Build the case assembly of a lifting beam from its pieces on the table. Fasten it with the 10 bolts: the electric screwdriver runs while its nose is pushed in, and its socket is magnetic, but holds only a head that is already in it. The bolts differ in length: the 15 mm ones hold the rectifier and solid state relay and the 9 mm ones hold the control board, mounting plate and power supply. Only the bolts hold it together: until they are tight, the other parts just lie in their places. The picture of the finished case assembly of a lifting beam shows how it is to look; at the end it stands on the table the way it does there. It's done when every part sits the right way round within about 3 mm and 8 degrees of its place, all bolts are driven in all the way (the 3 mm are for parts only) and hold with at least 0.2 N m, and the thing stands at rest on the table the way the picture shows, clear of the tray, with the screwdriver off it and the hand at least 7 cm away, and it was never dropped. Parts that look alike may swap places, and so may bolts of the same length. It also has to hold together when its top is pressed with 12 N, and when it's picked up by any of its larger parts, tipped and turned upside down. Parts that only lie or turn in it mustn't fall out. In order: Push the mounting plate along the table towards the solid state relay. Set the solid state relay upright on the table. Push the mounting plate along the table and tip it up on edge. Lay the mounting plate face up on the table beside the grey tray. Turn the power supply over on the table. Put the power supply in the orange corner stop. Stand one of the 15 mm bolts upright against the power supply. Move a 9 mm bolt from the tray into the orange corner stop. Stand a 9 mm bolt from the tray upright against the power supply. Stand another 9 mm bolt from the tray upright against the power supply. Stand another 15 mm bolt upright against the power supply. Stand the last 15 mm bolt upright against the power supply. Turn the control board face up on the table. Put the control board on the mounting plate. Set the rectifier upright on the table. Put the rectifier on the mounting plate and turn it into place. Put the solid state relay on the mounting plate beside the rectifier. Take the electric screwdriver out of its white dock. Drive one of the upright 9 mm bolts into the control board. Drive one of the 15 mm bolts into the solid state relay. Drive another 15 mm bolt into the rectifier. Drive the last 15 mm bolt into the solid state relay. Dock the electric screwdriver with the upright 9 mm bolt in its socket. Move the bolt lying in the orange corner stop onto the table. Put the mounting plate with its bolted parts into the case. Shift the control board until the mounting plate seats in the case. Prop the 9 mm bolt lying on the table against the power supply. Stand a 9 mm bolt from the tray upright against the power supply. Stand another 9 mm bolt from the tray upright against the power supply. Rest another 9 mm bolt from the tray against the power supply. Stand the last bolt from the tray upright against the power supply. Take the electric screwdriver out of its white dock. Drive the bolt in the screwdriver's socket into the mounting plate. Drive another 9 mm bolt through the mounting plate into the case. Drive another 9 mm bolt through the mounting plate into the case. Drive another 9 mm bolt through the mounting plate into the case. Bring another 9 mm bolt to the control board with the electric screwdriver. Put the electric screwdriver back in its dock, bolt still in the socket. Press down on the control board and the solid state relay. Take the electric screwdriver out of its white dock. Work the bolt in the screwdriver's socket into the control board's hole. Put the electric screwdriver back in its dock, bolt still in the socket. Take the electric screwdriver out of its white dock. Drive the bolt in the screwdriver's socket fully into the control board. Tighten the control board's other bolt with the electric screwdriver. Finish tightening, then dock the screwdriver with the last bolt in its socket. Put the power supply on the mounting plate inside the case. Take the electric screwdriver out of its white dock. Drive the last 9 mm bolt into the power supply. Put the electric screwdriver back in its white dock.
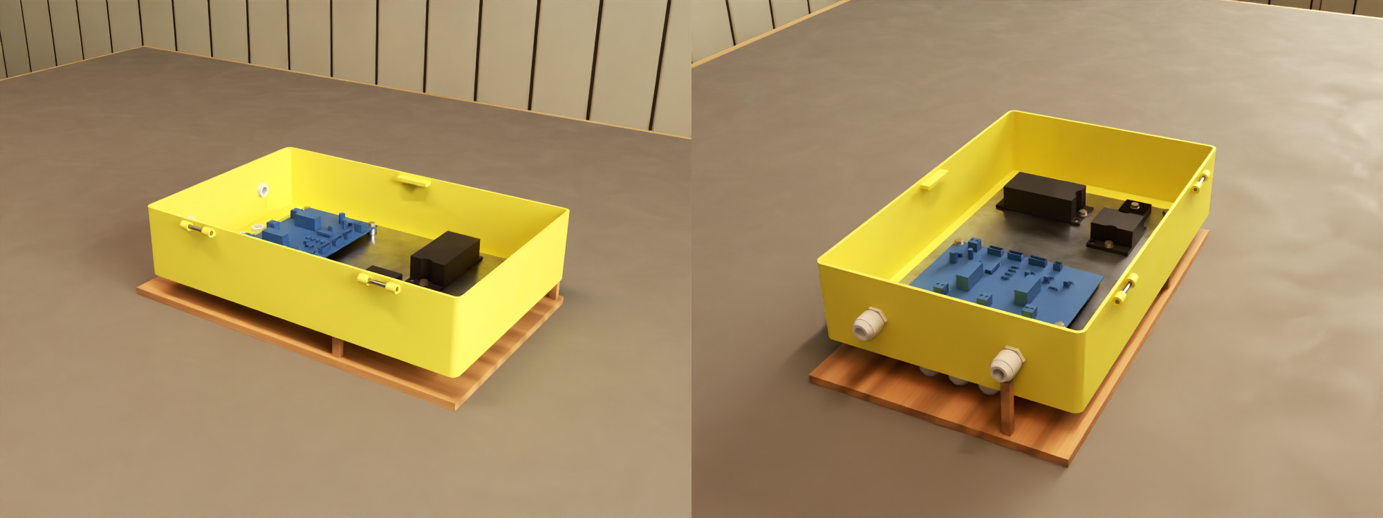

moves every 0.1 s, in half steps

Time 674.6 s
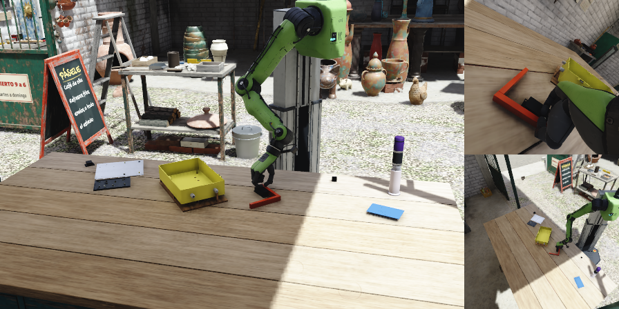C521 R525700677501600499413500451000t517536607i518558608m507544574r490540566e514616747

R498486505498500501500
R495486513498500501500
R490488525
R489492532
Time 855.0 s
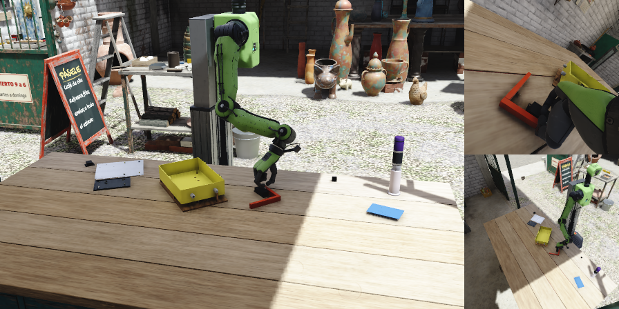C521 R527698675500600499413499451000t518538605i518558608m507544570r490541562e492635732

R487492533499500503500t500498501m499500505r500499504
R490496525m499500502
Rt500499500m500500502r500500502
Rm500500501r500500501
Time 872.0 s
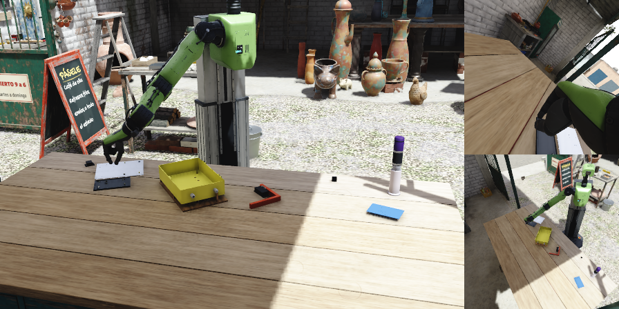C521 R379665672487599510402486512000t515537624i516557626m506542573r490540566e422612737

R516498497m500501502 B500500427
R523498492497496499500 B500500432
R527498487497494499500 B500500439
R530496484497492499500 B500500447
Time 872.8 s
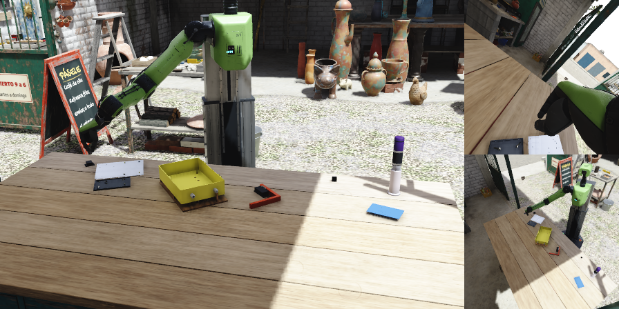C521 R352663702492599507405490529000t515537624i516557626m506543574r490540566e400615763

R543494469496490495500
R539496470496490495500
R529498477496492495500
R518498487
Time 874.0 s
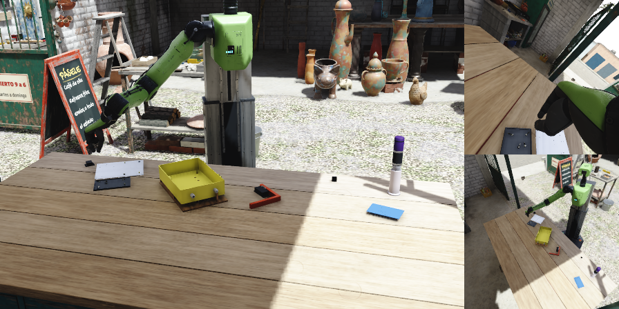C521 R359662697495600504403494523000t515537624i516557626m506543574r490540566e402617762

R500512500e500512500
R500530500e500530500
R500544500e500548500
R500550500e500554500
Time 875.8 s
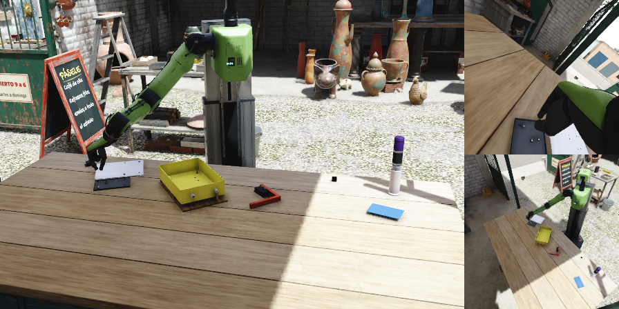C521 R359683696496600503403496523000t515537624i516557626m506543574r490540566e404632762

R501560502496498497500
R501556502496498497500
R500548500496500497500
R500534500496500497500
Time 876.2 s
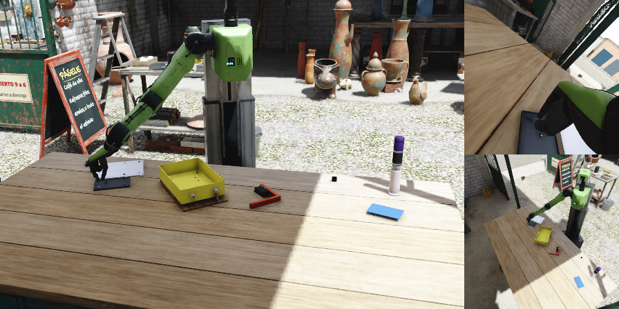C521 R359694697499600500402499522000t515537624i516557626m506543574r490540566e406634762

R502524499
R502520499
R500514500
R500506500500500500500
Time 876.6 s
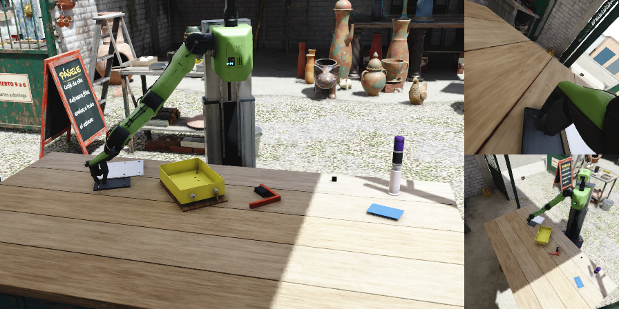C521 R360698696500600499402500522000t515537624i516557626m506543574r490540566e407635762

hold
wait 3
Rt500504500i501494500
hold
Rt500504500i501494499
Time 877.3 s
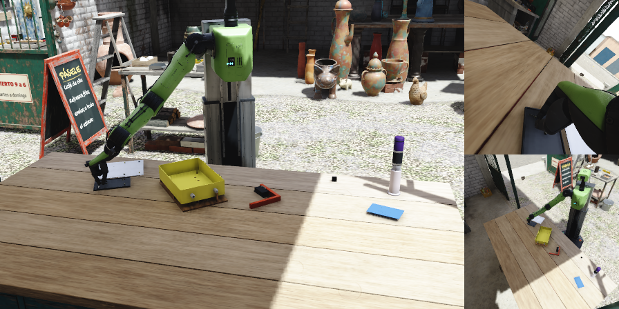C521 R360698697500600499402500522000t515539624i516554626m506543574r490540566e408635762

Rt500504500
Rt500503499i501494498r500500499
Rt501507497i502490497m500500497r500500497
Rt501509496i502488496
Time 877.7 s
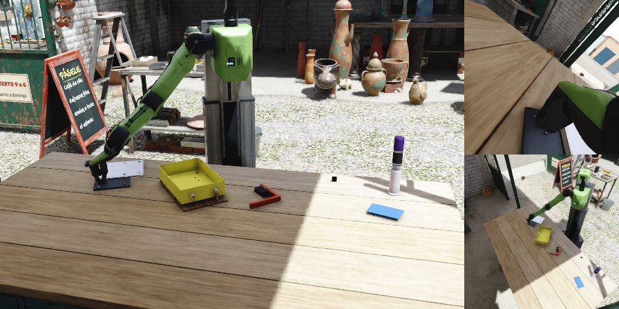C521 R360698697500600499402500522000t515540624i517551626m506543573r490540564e407635762

Rm500500497r500500497
Rt501510497m500500497r500500497
Rm500500497r500500497
Rt501511497m500500497r500500497
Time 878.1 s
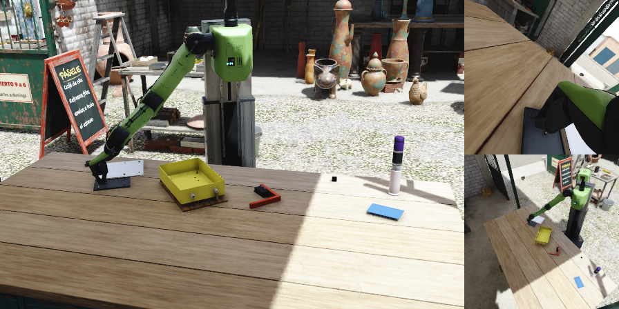C521 R360698697500600499402500522000t515540624i517550625m506543569r490540561e407635762

Rt501510497i501492497m500500497r500501497
Rt501509497i501493497m500500497
Rt501507498i501495498m500501498r500501499
Rt501505499i500497499m500500501r500500502
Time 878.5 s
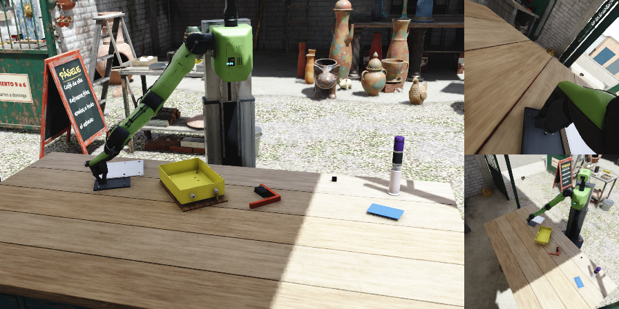C521 R360698697500600499402500522000t515539625i518549625m506544566r490541558e407635762

Rm500500503r500500503
Ri500499500m500500504r500500504
Rt501505499i499500500m500500504r500499504
Rt501507498i501497499m500500504
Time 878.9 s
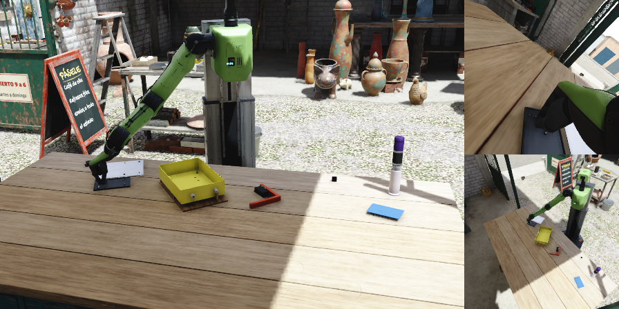C521 R360698697500600499402500522000t515540625i517551626m506544570r490540563e407635762

Rt501513496i502489496m500500499r500500499
Rm500500497r500500497
hold
Rm500500497r500500497
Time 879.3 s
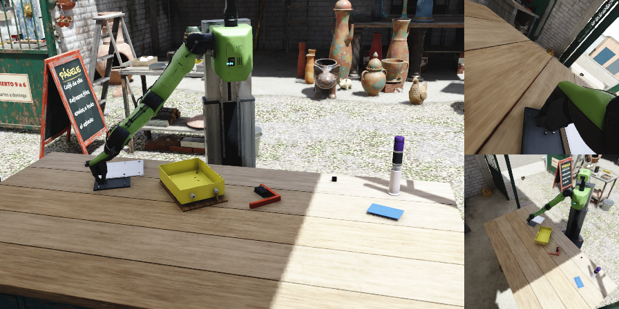C521 R360698697500600499402500522000t514542624i517551626m506544568r490540561e407635762

Rt501510497i501489496m500500497
Rm500500497r500501497
Ri502490497m500500497
Rt502509497i502491497m500501498
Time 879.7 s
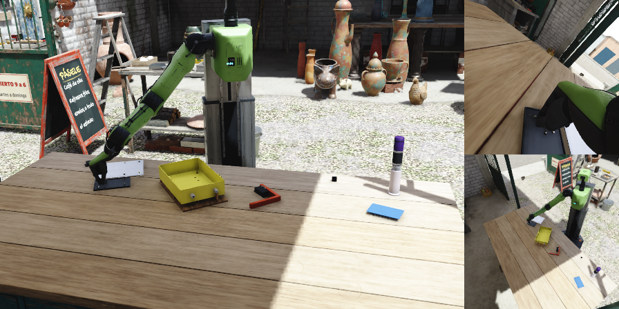C521 R360698697500600499402500522000t514541625i517551625m507544564r490541557e407635762

Rt502508497i502492497r500501500
Rt501505498i500495498m500500503r500500502
Rt501503499i499499499m500499505r500500504
R498500496500498500500t501503499i499501500m500499506r500499505
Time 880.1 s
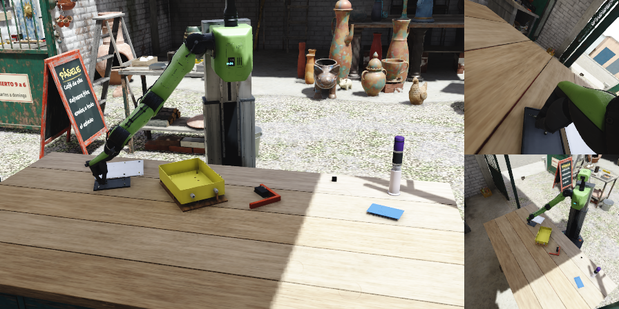C521 R360698697500600499402500521000t514539625i517549625m506544568r490541560e407635762

R494500492500492500500m500500506r500499505
R490500487500488500500r500499504
R486504484500486500500m500500503
R486506484498486501500
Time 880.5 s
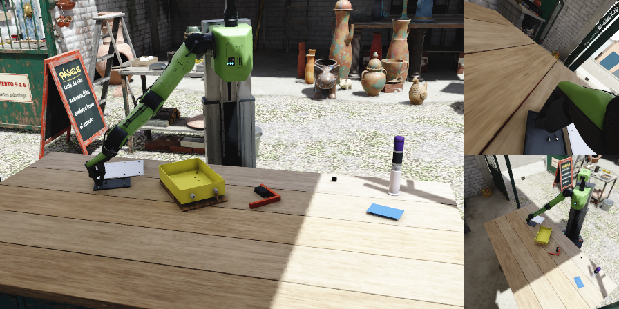C521 R357698694501600499401501513000t514539625i517550625m506544573r490540565e407634760

R491510491498492501500m500500501r500500501
R496508497
R500508500500500500500
R500506500
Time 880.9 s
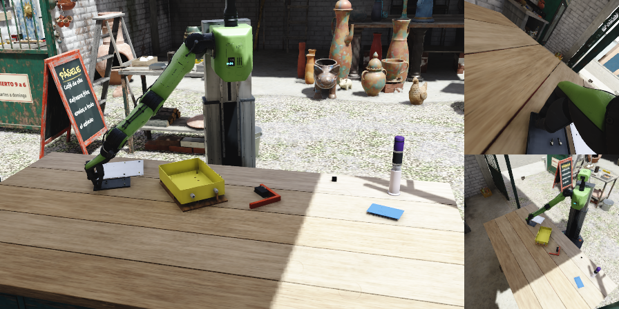C521 R356700693501600498401501511000t514539625i517549625m506544574r490540566e408633760

R502504499500500500500
Rt501510497i501492497m500500498r500500498
Rm500500497r500500497
Rm500500497
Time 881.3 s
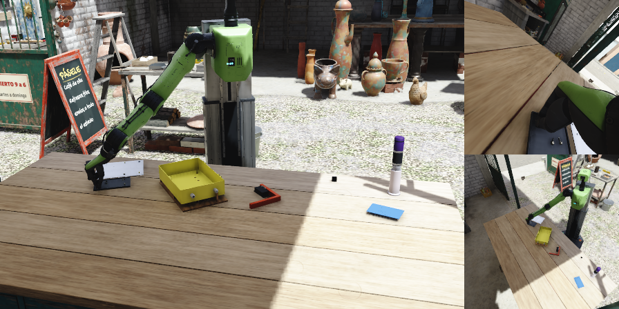C521 R357700693501600498401502511000t514540625i517547624m506544571r490540563e408633759

Rm500500497r500500497
Rm500500497r500500497
R499502503m500500497
R501502506r500501498
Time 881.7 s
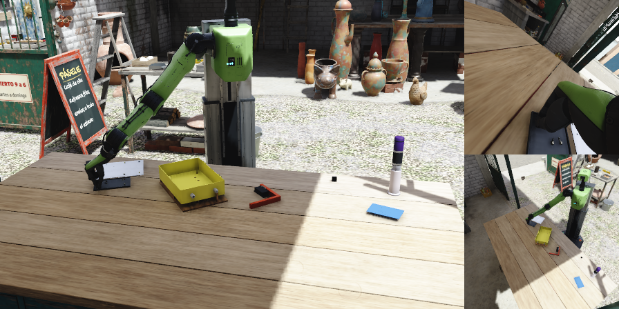C521 R357700693501600498401501511000t514540625i517546624m507544568r490540560e408633760

R502504508503502501500
R502504513504502503500m500500499
R502504514
R502504514502502504500
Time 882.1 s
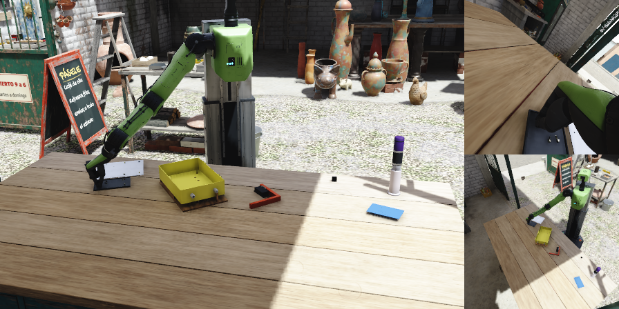C521 R357700695500600499401500511000t514540625i517546624m507544567r490541559e407634761

R502504514t501502500i500504502m500500501r500500501
R502504514504502503500m500500504r500500503
R502504514504502503500i499503501m500500505r500499504
R502504514m500500505r500499504
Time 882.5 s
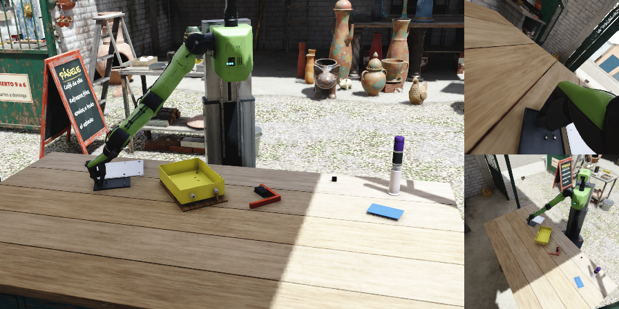C521 R357700697498600500401498513000t515541625i517550625m507544571r490541563e407635764

R501504515504502503500t500505498i500498499
R501504515t500509497i501493498m499500500r499500500
R501504511501502502500t501511496i502490496m500500497r500500497
R500500504t501511496
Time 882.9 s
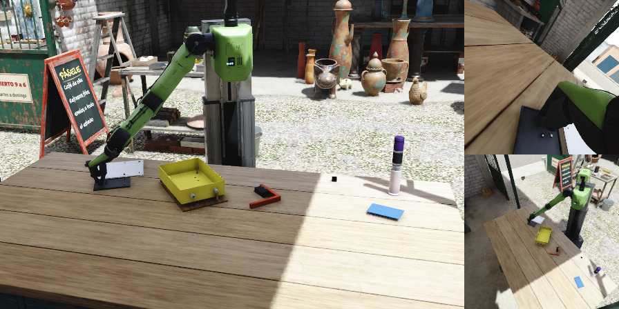C521 R358700699497600501401497514000t515542624i517549625m506544571r490540562e406636766

R500494500t501508498m500500497r500500497
R500486500503502501500m500500497r500501498
R500484500i501493498m500500497r500501498
Rt502510496i501493497m500500497r500501498
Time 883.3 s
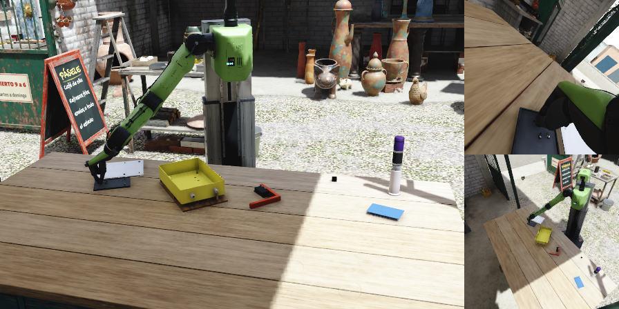C521 R357698700497600502401496515000t514542625i518549625m506544567r490541559e406636766

R500496500i501492497m500500497r500501498
Rm500501498r500501498
Rt502510497i501490497m500501498r500501498
hold
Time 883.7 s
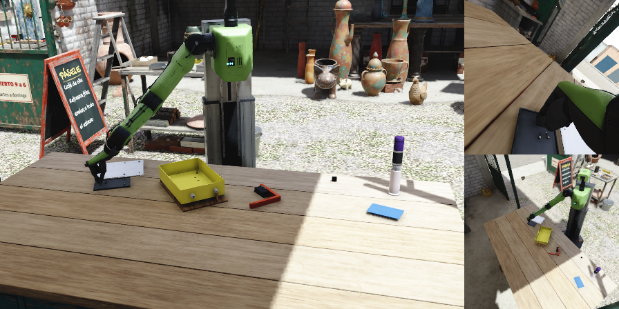C521 R357698700497600502401496515000t514543624i517549625m506545564r490543557e405636766

R506498508501500502500t502507498i501493498
R517498521503502505500t501500500i499502501m500499503r500499503
R518498525m500499506r500498505
Rt502509497i501492497m500499506r500498505
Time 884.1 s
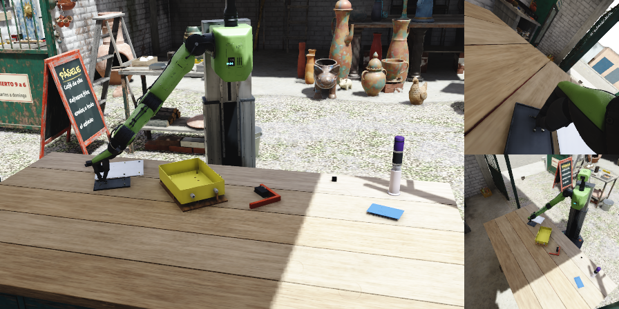C521 R360697703494600503401494515000t514541625i517551625m506544568r490541560e405637770

Rt502512496i502489496m500500501r500500501
Rm500500497r500501497
hold
Rt502509497i501492497m500500497r500501497
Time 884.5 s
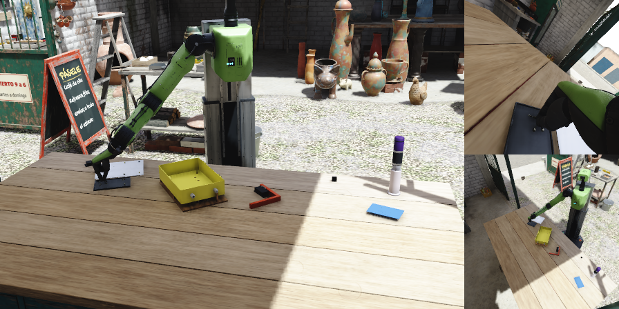C521 R360697703494600503401494516000t513543624i517550625m506544566r490542558e404637770

Rm500501498r500501498
Rm500501498
Rt503509497
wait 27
R500496500501500502500
R500492500
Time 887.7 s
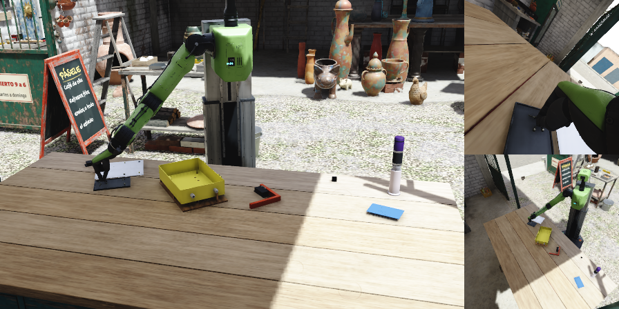C521 R360697703494600503401494515000t513543624i517550625m506545564r490543557e404637770

R501488502
R503488501
R502492499
hold
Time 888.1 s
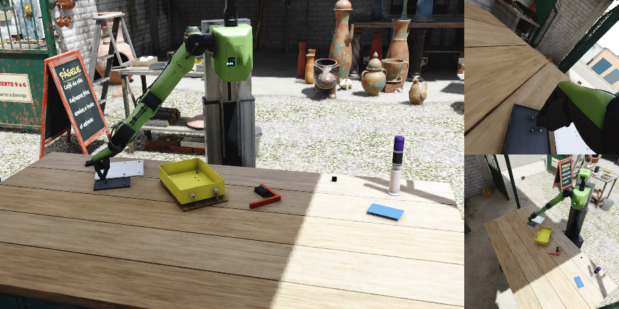C521 R360695703493600503401493516000t513543624i517550625m506545564r490543557e404637770

hold
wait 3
Rt502501500i500503501
Rt501481503i498522504m500499503r500499502
Rt499465503i497543502m500499507r500498505
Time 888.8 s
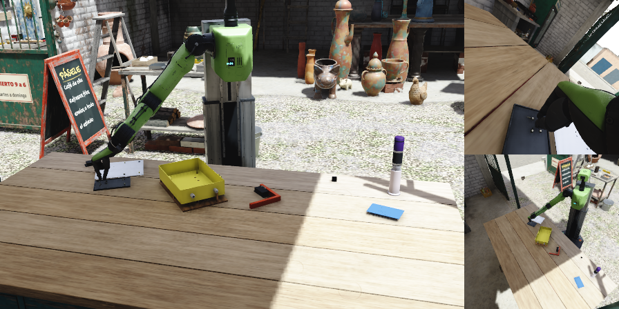C521 R360695703493600504401493516005t514534626i516563628m506544566r490542558e404637770

Rt501454500i499544499m500499509r500499505
Rt502468498m500500505r500499506
Rt502477496i501517496m500500504r500499505
Rt500488497
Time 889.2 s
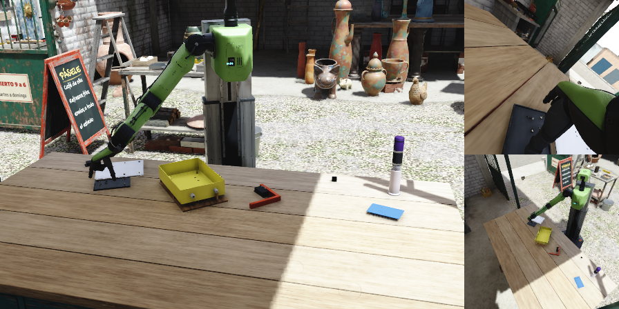C521 R360695703493600503401493516066t516492624i515602625m506543574r490540565e404637770

hold
hold
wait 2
R500494500501502502500
R502486499499502503500
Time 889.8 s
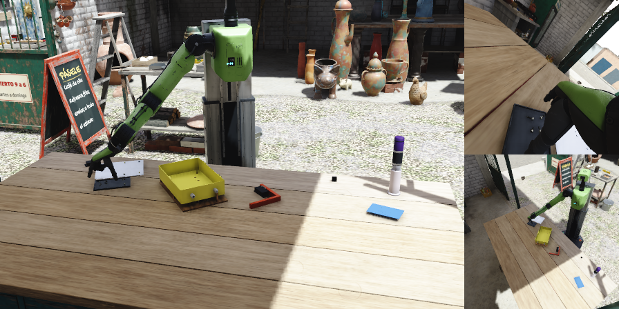C521 R360695703493600504402493516072t515488623i515605624m506543574r490540566e404637770

R503484496496506502500
R506490493496510500500
R508496489493516499500
R510500489488522499500t500503501i500499500
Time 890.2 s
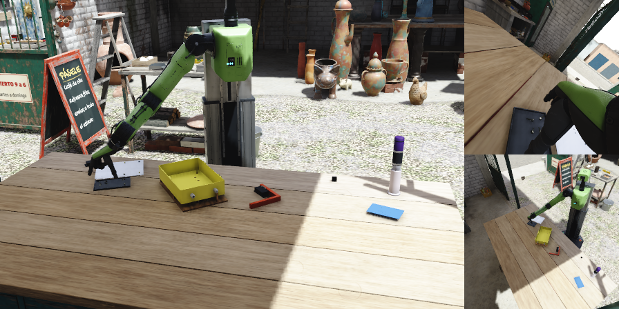C521 R361693702494600500403494523072t515488623i515605624m506543574r490540566e404637769

R512502488488524499500t500514501i500491501
R512502488488522499500t500514501
R511504490490520498500t500506500i500492501
R509504491493518499500t500503500i500494501
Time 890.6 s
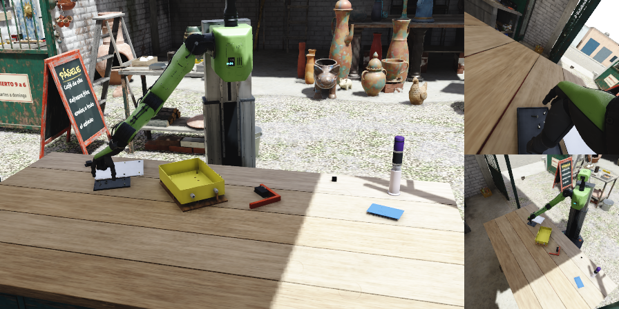C521 R363693699495600493408498538054t515501624i515596625m506543574r490540566e407637765

R508502494495512498500t500510501i500488501m500500499r500500499
Rt501521500i501480500m500500497r500500497
Rt501528498i501473498
Rt500492499i500508499m500500501r500500501
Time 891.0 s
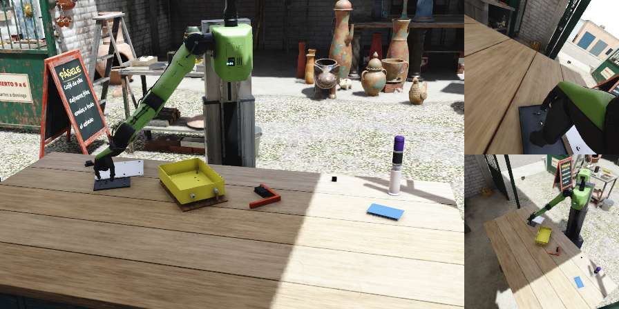C521 R364693698495599491410500543024t516519625i516574626m506543572r490540563e408636764

Ri499517500
hold
R500504500e498510501
R500516500e498520501
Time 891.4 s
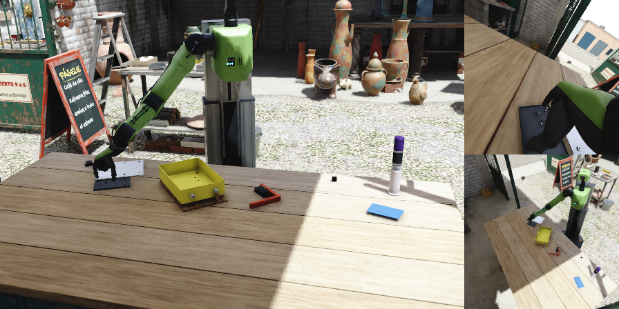C521 R364694698495599491410500543049t515503624i515591626m506543574r490540566e407637764

R500524500e498528501
R499522498
hold
hold
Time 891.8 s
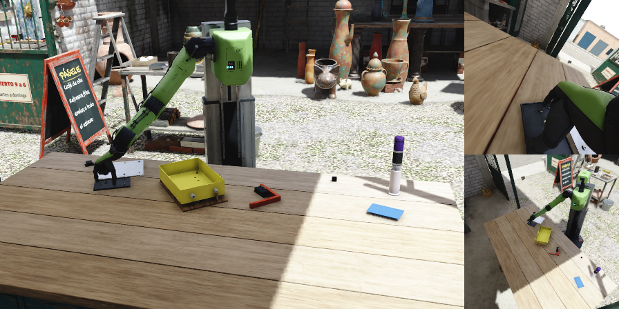C521 R364698698495599491410500543050t515502624i515591626m506543574r490540566e408640764

hold
R501500502
hold
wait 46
R499500498
